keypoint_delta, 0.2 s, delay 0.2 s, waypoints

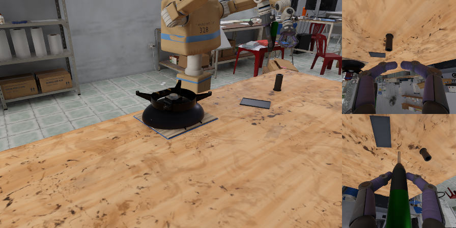R 505 244 1330, 29 95 -12, 40 0 92, 26, tips 0 -22 146, 0 21 146. L 712 321 1585, -10 77 -64, 99 0 -15, 5, tips 0 11 130, 0 -11 130. Base. Camera 542, 0 43 90, 100 0 0

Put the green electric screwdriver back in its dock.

R501498501506500514494500487t500528487i500461479 L501500501504500500495500501t500500500i500500500 B519586545
